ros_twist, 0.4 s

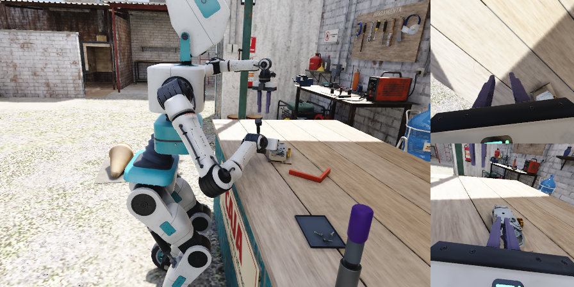R 463 78 73, 48 82 -31, 87 -49 5, 8. L 478 417 166, 5 2 -100, 81 -59 3, 39. Base. Camera 166 -1172 479, 2 95 -31, 100 -2 3

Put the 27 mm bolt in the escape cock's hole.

right_twist: {linear: {x: -0.002, y: -0.003, z: -0.004}, angular: {x: 0.13, y: -0.10, z: 0.00}}
right_gripper: {position: 0.000}
left_twist: {linear: {x: 0.000, y: 0.000, z: 0.000}, angular: {x: 0.00, y: 0.00, z: 0.00}}
left_gripper: {position: 0.039}
cmd_vel: {linear: {x: 0.000, y: 0.000}, angular: {z: 0.000}}
